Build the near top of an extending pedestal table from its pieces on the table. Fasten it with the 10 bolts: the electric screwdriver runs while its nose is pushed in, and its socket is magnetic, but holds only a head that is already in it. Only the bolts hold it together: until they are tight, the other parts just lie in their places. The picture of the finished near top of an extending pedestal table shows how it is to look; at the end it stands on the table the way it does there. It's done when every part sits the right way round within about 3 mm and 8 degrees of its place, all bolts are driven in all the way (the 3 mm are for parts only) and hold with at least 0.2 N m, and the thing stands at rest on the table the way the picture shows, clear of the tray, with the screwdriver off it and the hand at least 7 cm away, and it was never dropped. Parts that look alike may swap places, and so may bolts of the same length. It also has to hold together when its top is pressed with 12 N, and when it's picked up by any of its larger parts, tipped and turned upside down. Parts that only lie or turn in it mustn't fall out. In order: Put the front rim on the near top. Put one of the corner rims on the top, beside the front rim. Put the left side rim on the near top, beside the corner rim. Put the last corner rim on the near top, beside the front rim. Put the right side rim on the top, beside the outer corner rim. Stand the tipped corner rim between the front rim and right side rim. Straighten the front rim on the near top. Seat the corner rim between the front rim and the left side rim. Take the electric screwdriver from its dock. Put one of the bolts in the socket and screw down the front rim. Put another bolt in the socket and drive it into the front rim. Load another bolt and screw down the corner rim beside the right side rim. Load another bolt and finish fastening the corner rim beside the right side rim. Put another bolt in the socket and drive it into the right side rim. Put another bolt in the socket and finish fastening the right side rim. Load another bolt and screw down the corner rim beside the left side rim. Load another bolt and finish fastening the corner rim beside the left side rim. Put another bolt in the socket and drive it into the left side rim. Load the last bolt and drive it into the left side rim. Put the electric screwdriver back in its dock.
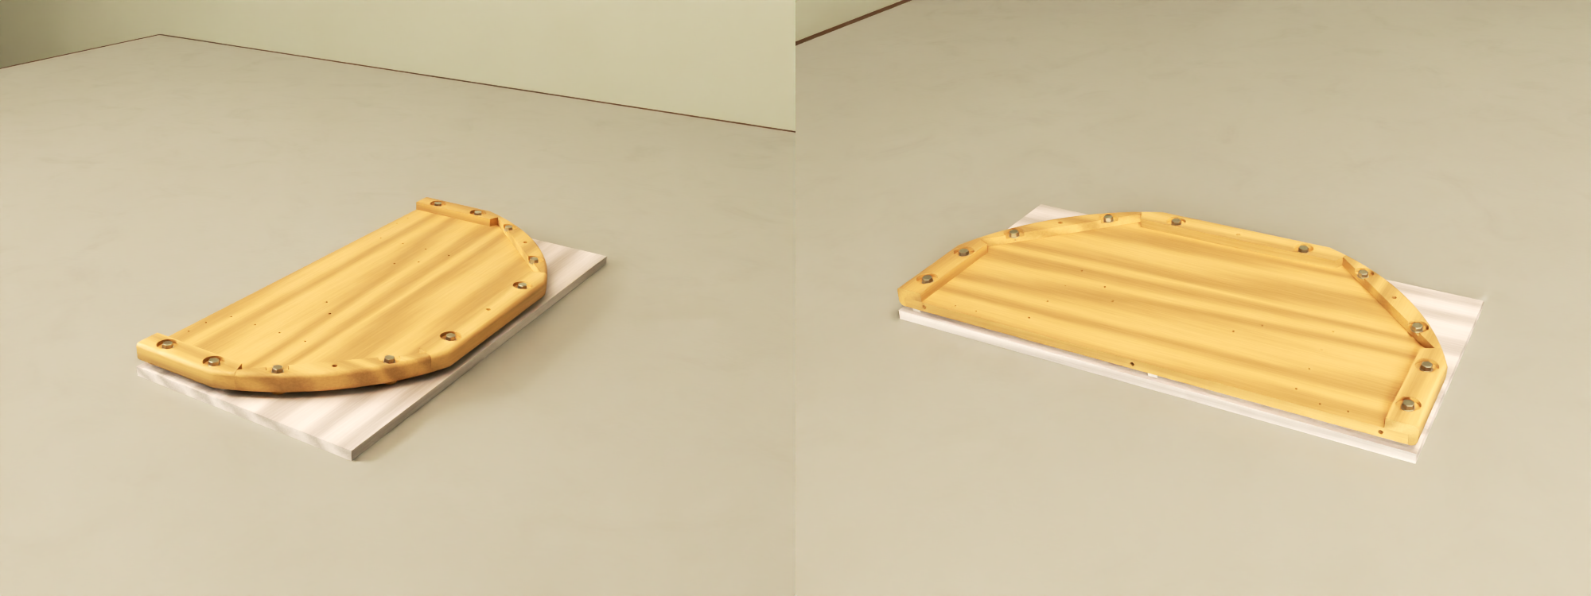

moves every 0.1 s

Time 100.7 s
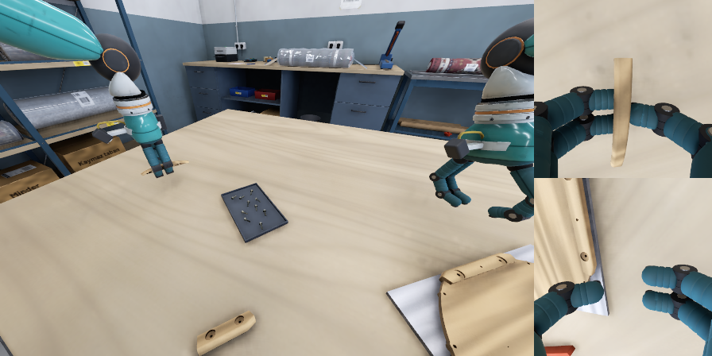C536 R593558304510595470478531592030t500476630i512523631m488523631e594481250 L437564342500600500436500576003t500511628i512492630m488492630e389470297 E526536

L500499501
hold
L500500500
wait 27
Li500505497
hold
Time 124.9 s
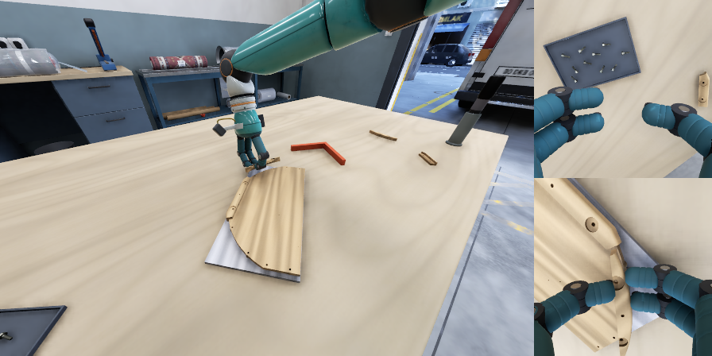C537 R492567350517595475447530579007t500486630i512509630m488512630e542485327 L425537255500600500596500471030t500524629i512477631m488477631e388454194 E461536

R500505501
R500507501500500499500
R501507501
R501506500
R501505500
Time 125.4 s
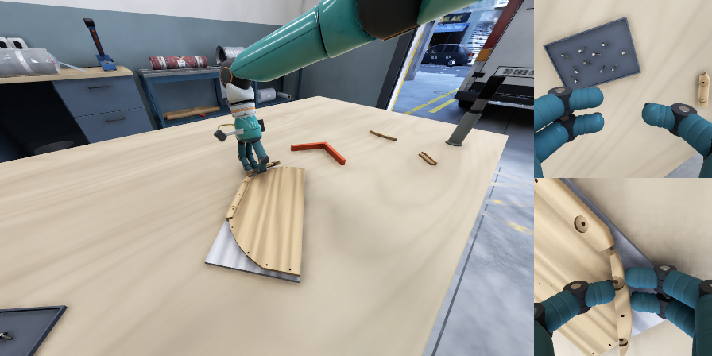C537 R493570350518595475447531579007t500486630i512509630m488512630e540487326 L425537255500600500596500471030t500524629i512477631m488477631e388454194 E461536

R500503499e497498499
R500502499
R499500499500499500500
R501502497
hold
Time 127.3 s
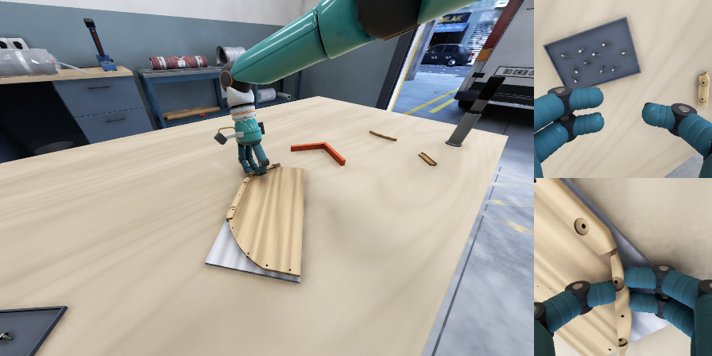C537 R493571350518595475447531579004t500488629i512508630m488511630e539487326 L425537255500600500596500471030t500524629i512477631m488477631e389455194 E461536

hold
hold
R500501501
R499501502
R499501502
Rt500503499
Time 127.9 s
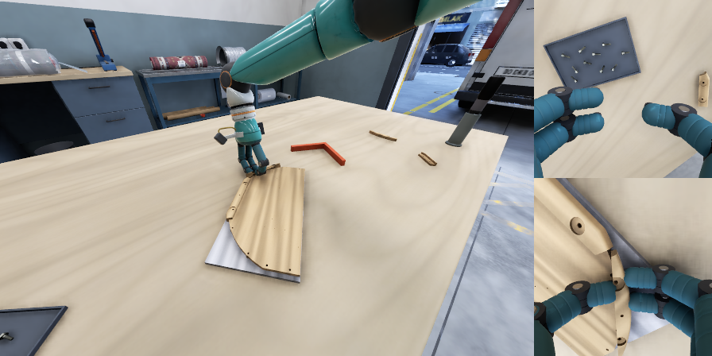C536 R492572350518595475447531579004t500488629i512508630m488510630e538488326 L425537255500600500596500471030t500524629i512477631m488477631e389455194 E461536

R500500499t500501499i500498499m500499499
R501500498t500499500i500501500m500501500
R502500498t500498500i500502500m500502500
R502500499t500497500i500504500m500503500
R502500498t500497500i500504500m500503500
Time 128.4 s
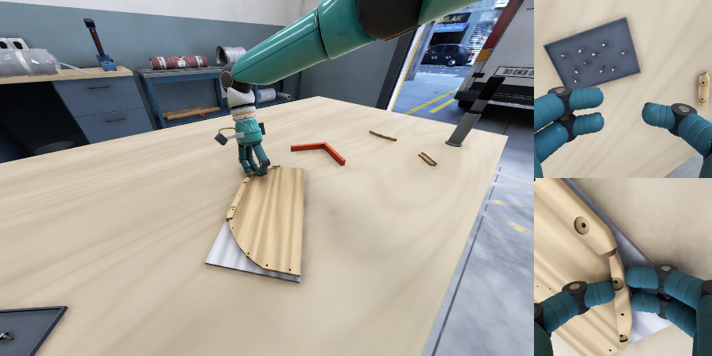C537 R493572350518595475447531579009t500485629i512510630m488513630e540487326 L425537255500600500596500471030t500524629i512477631m488477631e389455194 E461536

Rm500503500
R501500499t500499500
Rm500502500
hold
hold
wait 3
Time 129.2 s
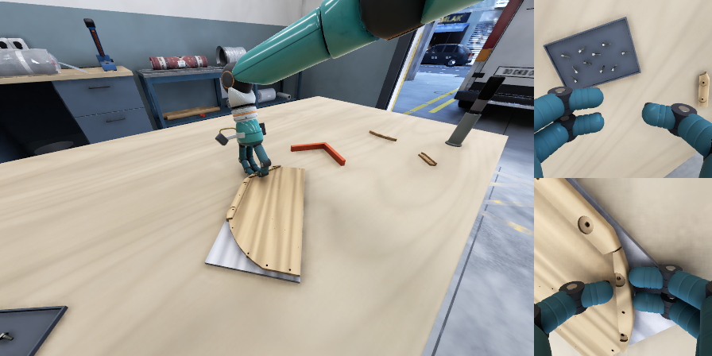C536 R494571349518595475447531579013t500483629i512513630m488515630e541487326 L425537255500600500596500471030t500524629i512477631m488477631e389455194 E461536

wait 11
Rm500500501
hold
hold
hold
hold
hold
Rm500500499
hold
hold
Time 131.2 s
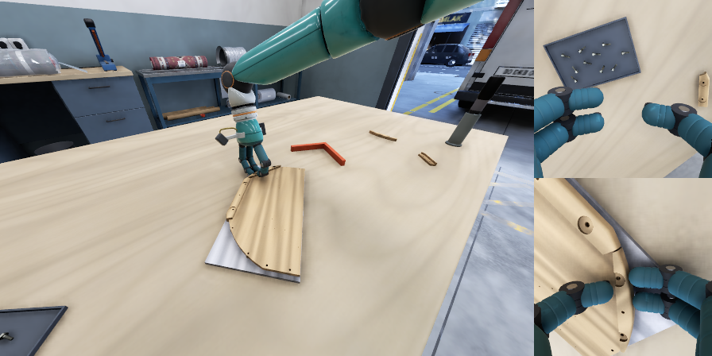C537 R493571349518595475447531579013t500483629i512513630m488515630e541487326 L425537255500600500596500471030t500524629i512477631m488477631e389455194 E461536

hold
hold
hold
hold
hold
hold
Rm500499501
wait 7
Rm500500499
hold
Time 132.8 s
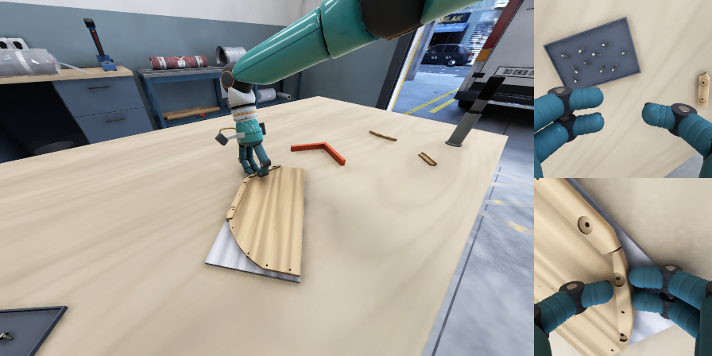C537 R493571349518595475447531579013t500483629i512513630m488515631e540487326 L425537255500600500596500471030t500524629i512477631m488477631e389455194 E461536

hold
hold
hold
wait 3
E502500
E516500
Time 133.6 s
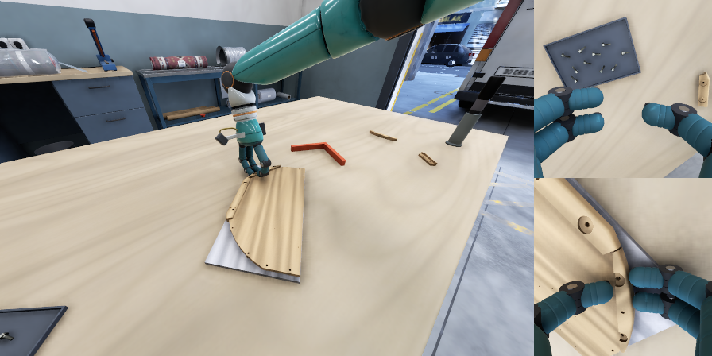C537 R494571349518595475447531579013t500483629i512513630m488515630e541487326 L425537255500600500596500471030t500524629i512477631m488477631e389455194 E461536

Rm500501500 E544500
E578500
E608500
E629500
Rm500500501 E635500
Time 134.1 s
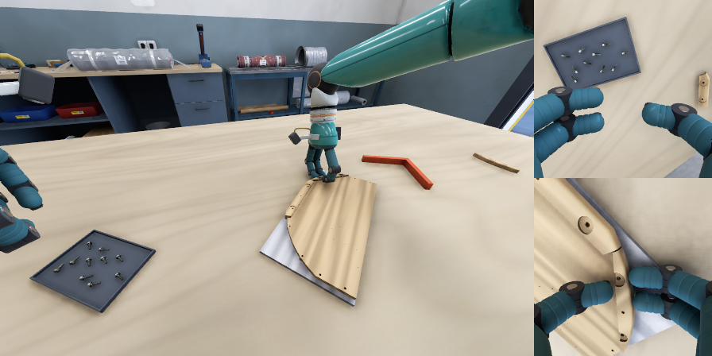C535 R536570345508595470478531592014t500483629i512513630m488515630e572485307 L438535281500600500580500439030t500524629i512477631m488477631e383453237 E486536

E628500
E607500
E575500
hold
hold
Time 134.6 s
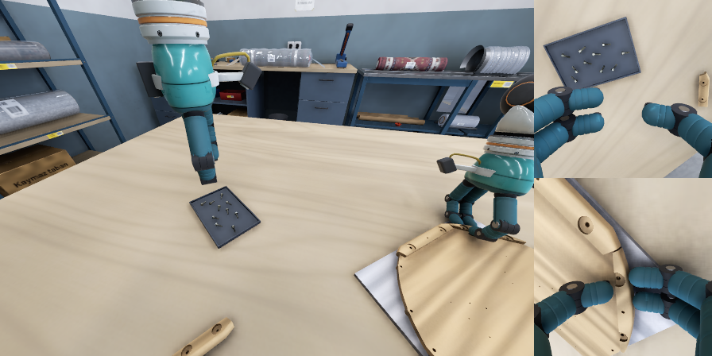C536 R592571298490595471534531589013t500483629i512513630m488515630e600486246 L476536300500600500531500405030t500524629i512477631m488477631e405454295 E517536

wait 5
Rm500499500
hold
hold
hold
Rm500500499
hold
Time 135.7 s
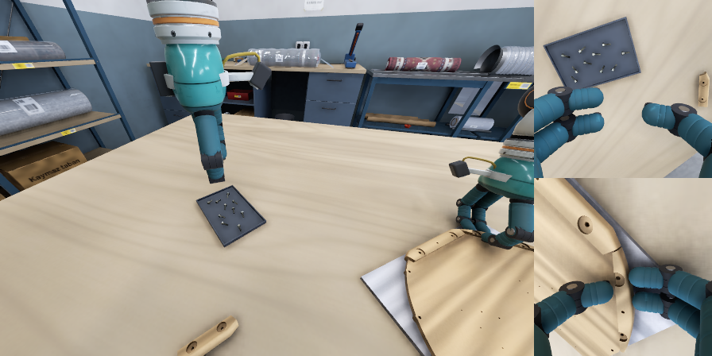C536 R595571294489595471537531587013t500483629i512513630m488515630e601486242 L479536301500600500528500404030t500524629i512477631m488477631e408454299 E518536

hold
hold
hold
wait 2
R500499500t500495500i500508500m500506501 L498500501
R501498502t500493500i500510500m500510501 L493499502500498500500
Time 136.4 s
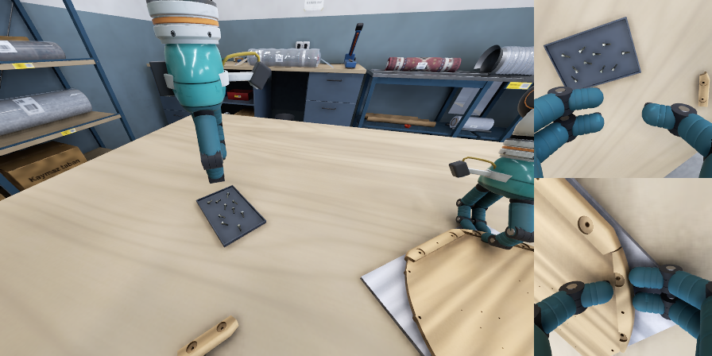C536 R595571294489595471537531587015t500483629i512514630m488516630e601486242 L478536301500600500528500404030t500524629i512477631m488477631e408454298 E518536

R501493504 L486499505500496500500
R500482504m500504500 L476499508500493500500
R497473502500498500500 L469499510500491500500
R491471498501491502500m500499500 L471499509500491500500
R482475494503482505500 L477499508500492500500
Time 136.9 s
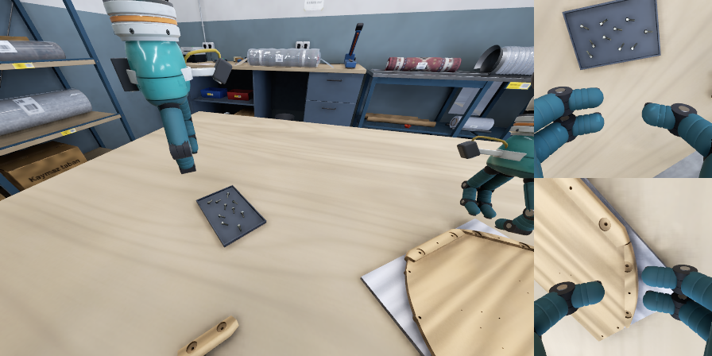C536 R593560295489595471532531590029t500476629i512523630m488523630e604481242 L466536305500600500540500408030t500524629i512477631m488477631e396453293 E518536

R471486490505470508500 L485500506500495501500
R462494487506460510500e508493494 L492500505500497501500
R457498484506456511500
R454498484506455511500
R453499485505455510500
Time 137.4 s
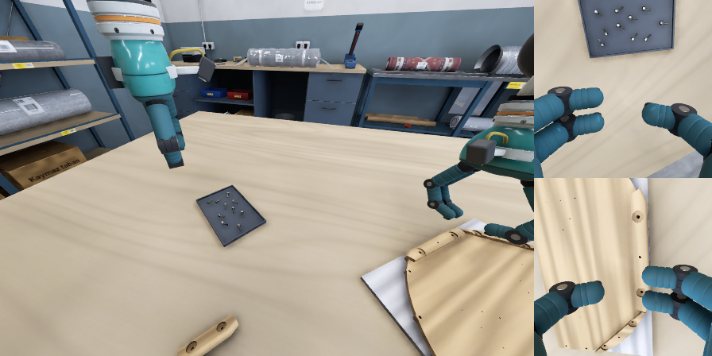C536 R575556289492596475466521592029t500476629i512523630m488523630e608477238 L461535307500600500545500411030t500524629i512477631m488477631e393452291 E518536

R452499486505456509500e493501508
R453499485505456509500
R456499485505456509500
R455498485504456509500
R454499485504455508500e482502516
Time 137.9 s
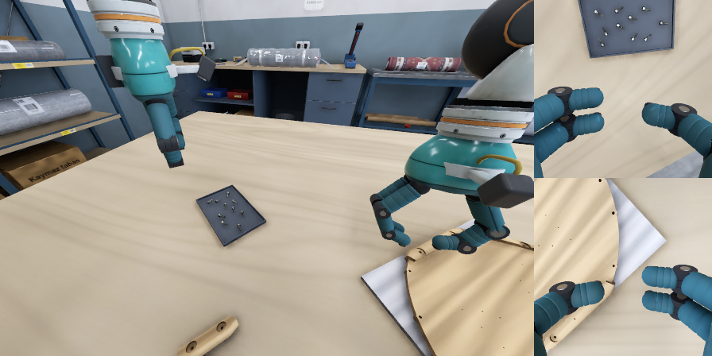C536 R547555280496598480403501526029t500476629i512523630m488523630e603479243 L461535307499600500545501411030t500524629i512477631m488477631e393452291 E518536

R454500486504455507500
R453501486503455507500
R452500485503455507500
R452497485503455506500
R454497484502455506500
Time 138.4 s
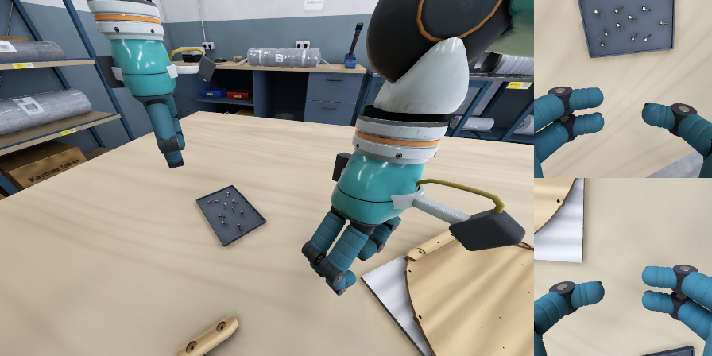C536 R523555273499599484414491450029t500476629i512523630m488523630e588481254 L461535307499600500545501411030t500524629i512477631m488477631e393452291 E518536

R455498483502455505500e465499518
R456499483502455505500
R456499483501454505500
R455500484501454504500
R455501486501455504500
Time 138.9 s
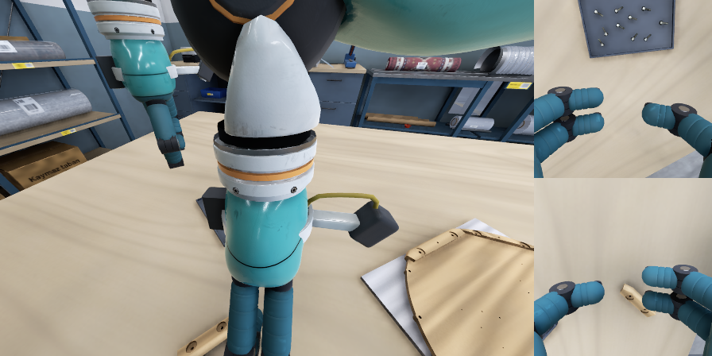C536 R496554264503599488494488401029t500476629i512523630m488523630e567482263 L461535307499600500545501411030t500524629i512477631m488477631e393452291 E518536

R456503487501457504500
R462506488500463503500
R475513492500476502500
R488519496500488501500
R496517498
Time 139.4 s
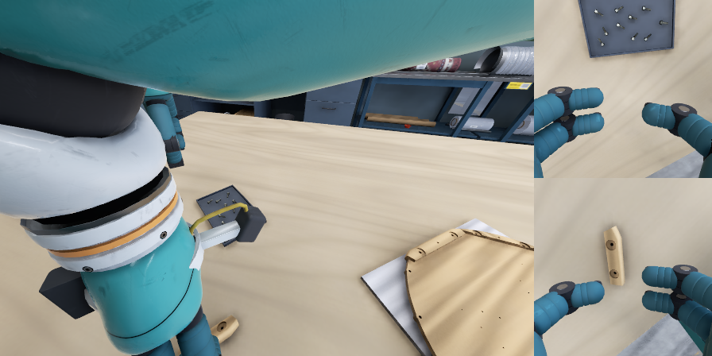C536 R479560259505599491549489413029t500476629i512523630m488523630e549485265 L461535307499600500545501411030t500524629i512477631m488477631e393452291 E518536

R499511500
R500506501
R500502500
hold
hold
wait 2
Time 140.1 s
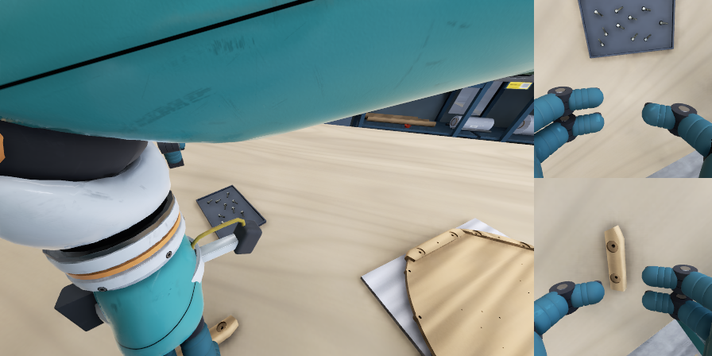C536 R478563258505599491549489414029t500476629i512523630m488523630e548486264 L461535307499600500545501411030t500524629i512477631m488477631e393452291 E518536

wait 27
R500503501
R500507502500499500500
R501512502
R502516502
R502516502
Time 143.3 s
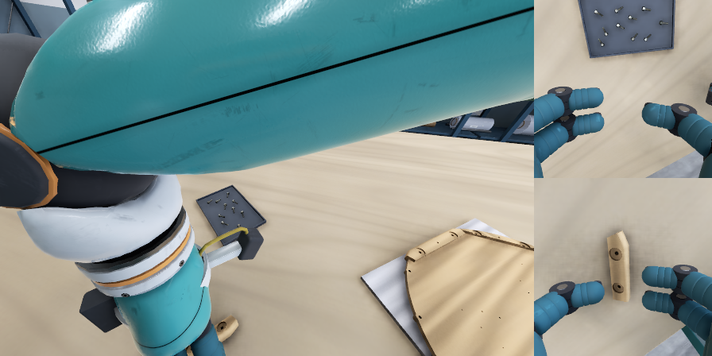C536 R479568259505599491550489414029t500476629i512523630m488523630e548489263 L461535307499600500545501411030t500524629i512477631m488477631e393452291 E518536

R501513501
R499510500
R500508500
R501505500
hold
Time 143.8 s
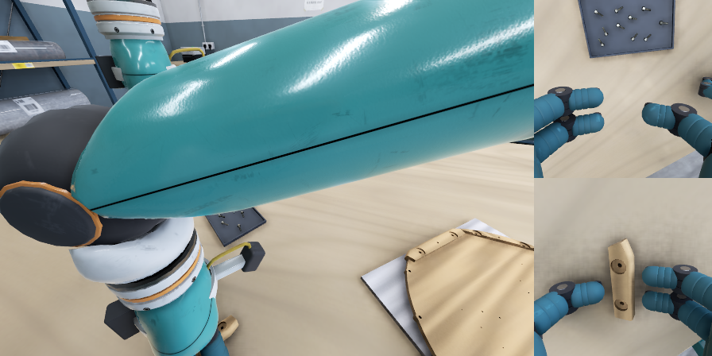C536 R479573260505599491550489414029t500476629i512523630m488523630e547492262 L461535307499600500545501411030t500524629i512477631m488477631e393452291 E518536

R500500500
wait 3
Rt500505500i500495500m500495500
hold
Rm500495500
Rt500503500i500495500m500495500
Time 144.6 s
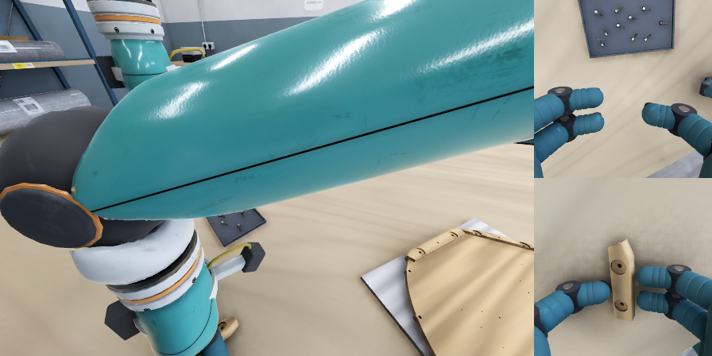C536 R479573260505599491550489414020t500481629i512518630m488518630e547492262 L461535307499600500545501411030t500524629i512477631m488477631e393452291 E518536

Ri500495500m500495500
Rt500502500m500495500
Rt500503500i500495500m500495500
Rt500503500i500495500m500495500
Rt500499500i500499500m500499500
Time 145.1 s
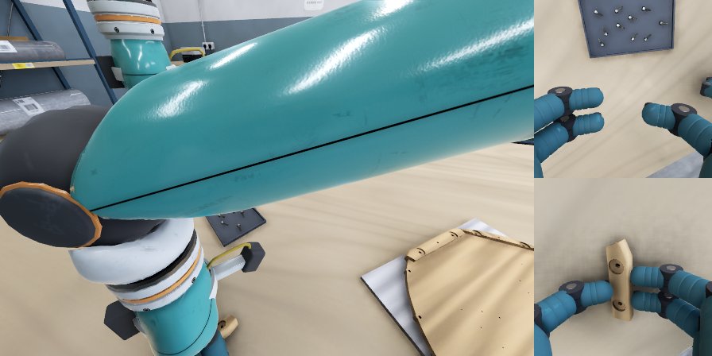C536 R479573260505599491550489414013t500483630i512513631m488513631e547492262 L461535307499600500545501411030t500524629i512477631m488477631e393452291 E518536

Rt500501498i500499498m500498498
Rt500503498i500498498m500497498
hold
Rt500505499i500496499m500496499
Rm500495498
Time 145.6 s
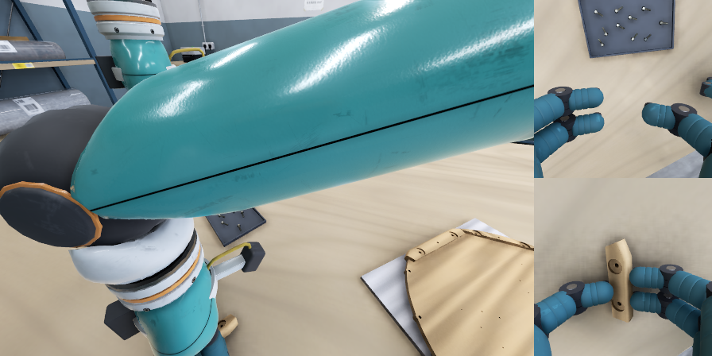C536 R479573260505599491550489414012t500484629i512513630m488513631e547492262 L461535307499600500545501411030t500524629i512477631m488477631e393452291 E518536

hold
hold
hold
hold
hold
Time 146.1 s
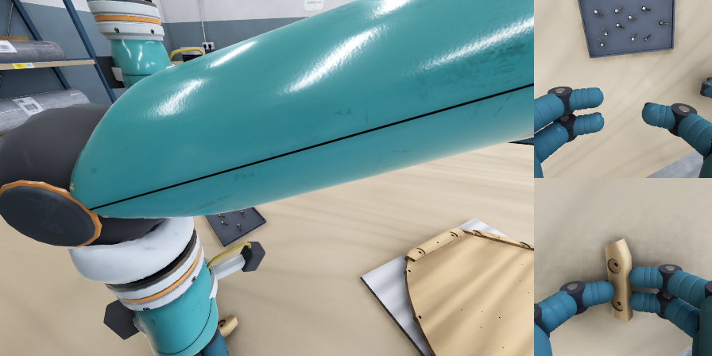C536 R479573260505599491550489414011t500484629i512513630m488512630e547492263 L461535307499600500545501411030t500524629i512477631m488477631e393452291 E518536

E490500
Rt500504498 E467500
E434500
E402500
E377500
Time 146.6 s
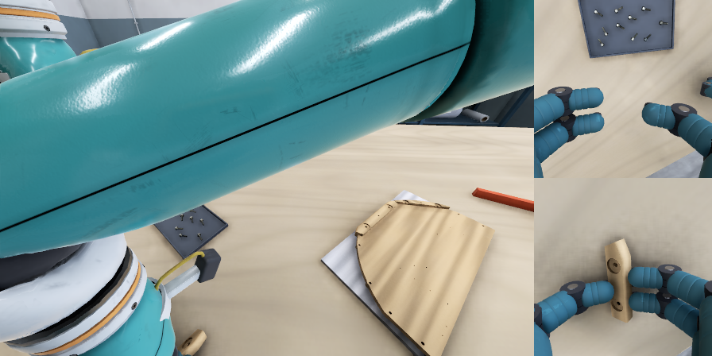C536 R474569260507599492569489429011t500484629i512512630m488512630e539488279 L445531302499600500565501424030t500524629i512477631m488477631e382448270 E504536

Rm500497499 E362500
E360500
E370500
E391500
Rt500504497 E423500
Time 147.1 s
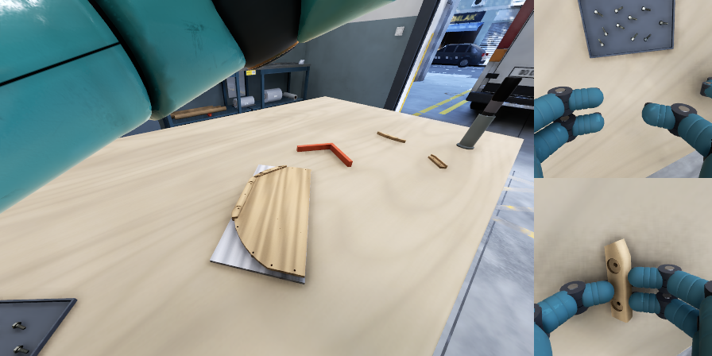C536 R460574234511599499599489492011t500484629i512512630m488512630e496493292 L411536247499600500599501486030t500524629i512477631m488477631e385453181 E460536

hold
hold
hold
hold
hold
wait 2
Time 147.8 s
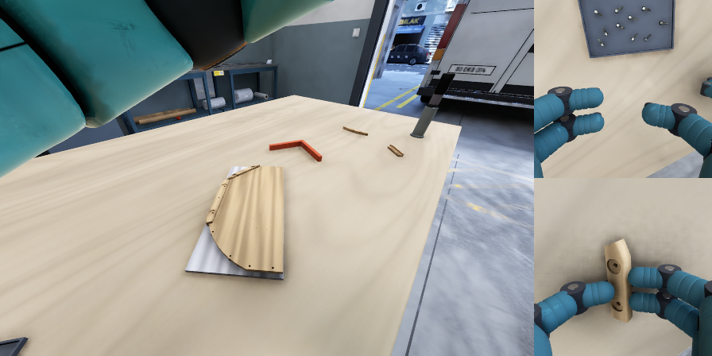C536 R460572228511599500599489506010t500484629i512512630m488512630e488491290 L409534233499600500600501501030t500524629i512477631m488477631e393451165 E455536

Rt500504498
hold
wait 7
R500498500 L502500501500501500500
R500491500 L505501504500502500500
R501482502500502500500t500505498i500496499m500496499 L510501510500504500500
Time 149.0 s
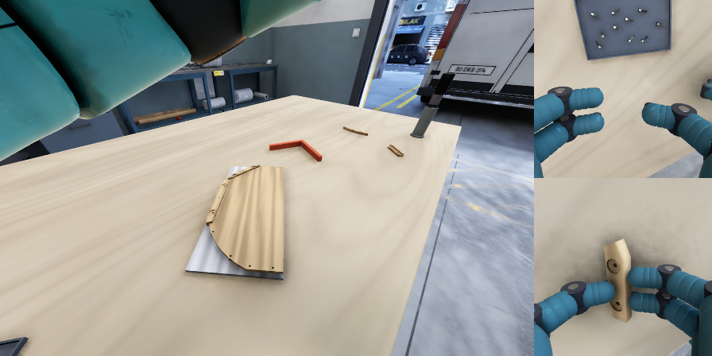C536 R460570228511599501599489506010t500485629i512512630m488511630e488490291 L411535234499600500600501499030t500524629i512477631m488477631e393452166 E455536

R504474506500508500500e500482512 L517501517500507500500
R507474516501518500500 L521501520500509500500e500500526
R510486531501532500500t500506497 L520501519500508500500
R512496540501542500500 L516500515500506500500
R515500542501546499500 L511501509500504500500
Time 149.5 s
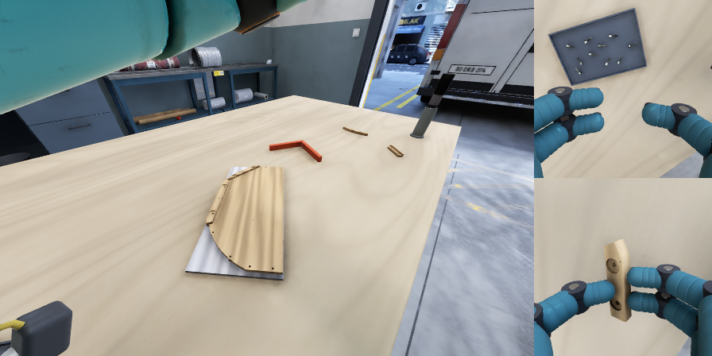C536 R465561243509600497588490453009t500485630i512511630m488511630e495485305 L421535244499600500599501485030t500524629i512477631m488477631e393453178 E455536

R515499542502547499500t500506496 L506499505501503500500
R516499543502546498500
R516499543501546498500
R515499543501546497500
R514499544501546496500
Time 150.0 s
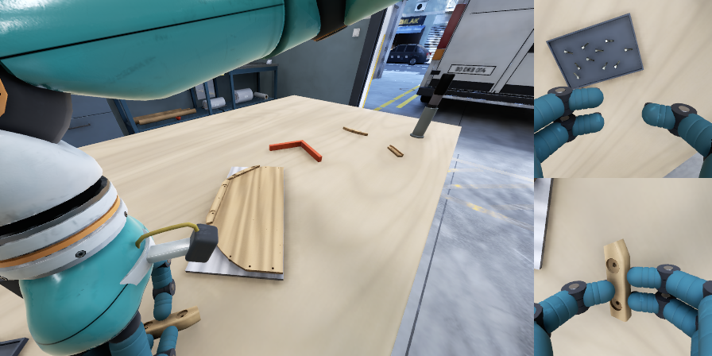C536 R474561266508599491519490402009t500485630i512511630m488511630e517486323 L422535245499600500599501483030t500524629i512477631m488477631e393453180 E455536

R514499545500546496500
R514498545500546496500
R515498543500546495500
R515498542501546494500
R515499543500545494500
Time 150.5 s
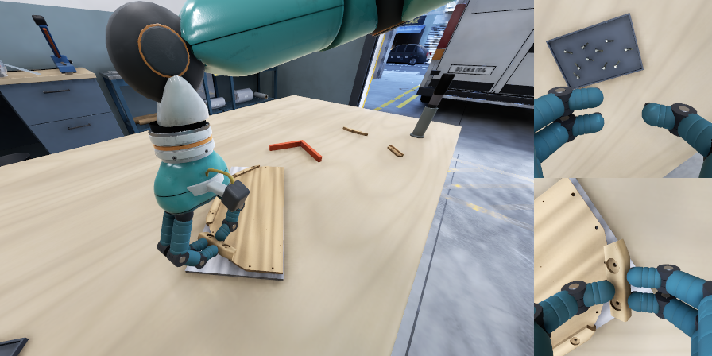C536 R482559291506599485435493424009t500485630i512511630m488511630e540484333 L422535245499600500599501483030t500524629i512477631m488477631e393453180 E455536

R514498545500545494500e534490508
R515497545500546493500
R515497544500546492500 L500500500
R516497544499545492500m500497499
R516497545499545492500
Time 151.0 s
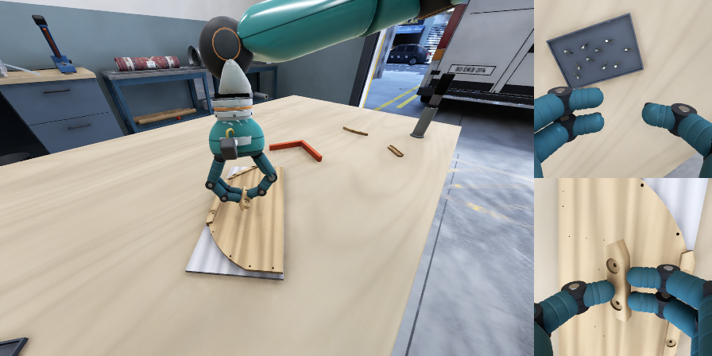C536 R491558315504598479400505502009t500485630i512511630m488511630e558479336 L422535245499600500599501483030t500524629i512477631m488477631e393453180 E455536

R515497544499545491500e518490501
R514499542499545490500
R513500542499545490500
R514499542499544490500
R513498543499544489500
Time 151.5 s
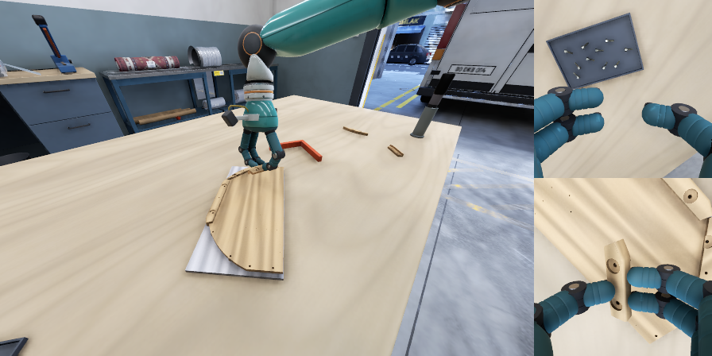C536 R499557339502596474439522576009t500485630i512511630m488511631e565476336 L422535245499600500599501483030t500524629i512477631m488477631e393453180 E455536

R513498544498544488500
R513499545498544488500e493499501
R511503539499538490500
R509509526499526492500
R505513513500514495500
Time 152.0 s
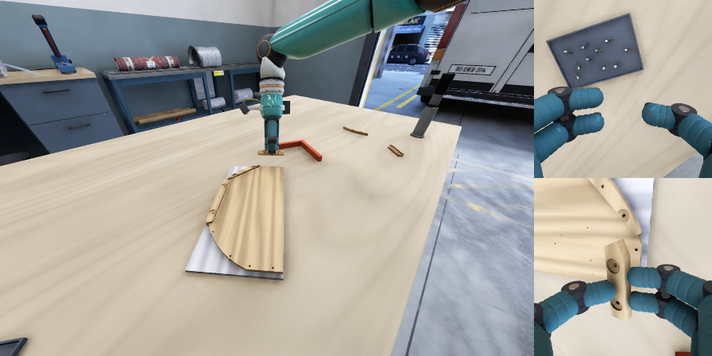C536 R504559358501595469504531595009t500485630i512511630m488511631e562477336 L422535245499600500599501483030t500524629i512477631m488477631e393453180 E455536

R502513506500506498500
R500509502
hold
hold
R500500500
hold
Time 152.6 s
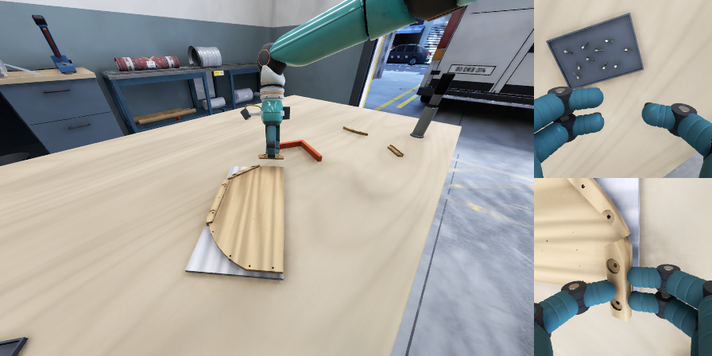C536 R504562359501595469507531595009t500485630i512511630m488511631e560480336 L422535245499600500599501483030t500524629i512477631m488477631e393453180 E455536

Rt500506495
hold
hold
hold
Rt500506496
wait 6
Rm500497499
hold
hold
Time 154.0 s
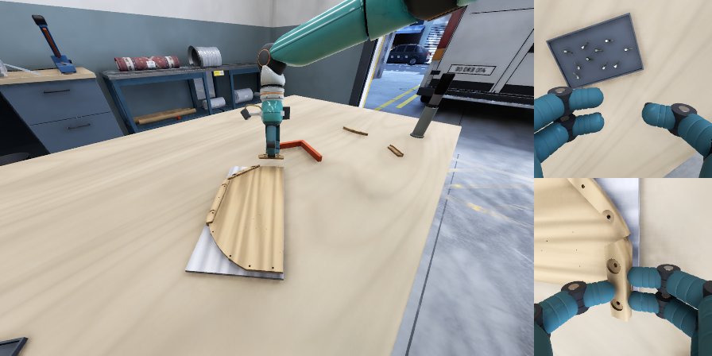C536 R504562359501595469507531595009t500485629i512512630m488511631e560480336 L422535245499600500599501483030t500524629i512477631m488477631e393453180 E455536

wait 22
R500501500
R501506499500500501500
R502510499500501502500
R502512499
R501512500500501501500
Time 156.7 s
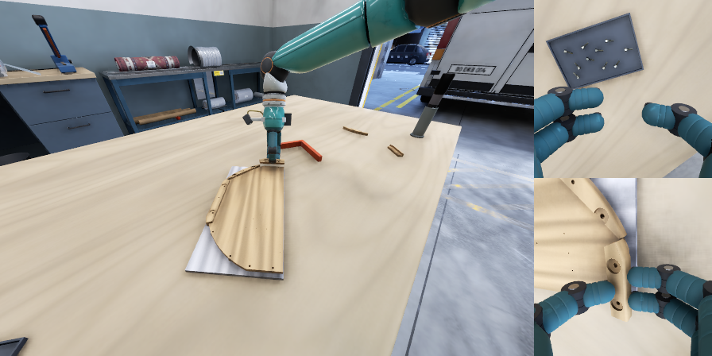C536 R505566359499595469507531595009t500485629i512512630m488511631e561482335 L422535245499600500599501483030t500524629i512477631m488477631e393453180 E455536

R500509500
R500505500
hold
R500501500
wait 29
R500501499
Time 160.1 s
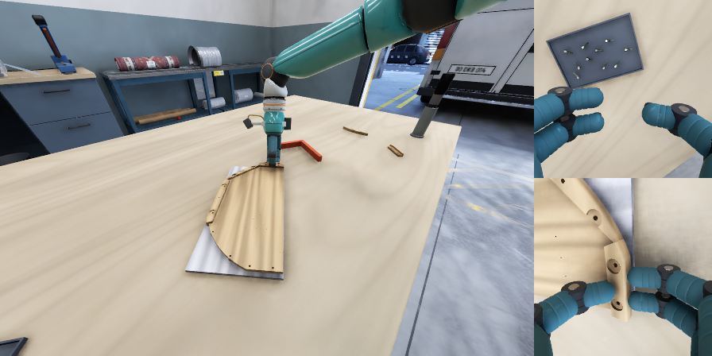C536 R505568359499595469508531595009t500485629i512512630m488511631e560483335 L422535245499600500599501483030t500524629i512477631m488477631e393453180 E455536

Rt500505497i500497499
R500501499t500502499i500499500m500499500
Rt500499500i500501500m500501500
Rt500498500i500502500m500502500
Rt500497500i500503500m500503500
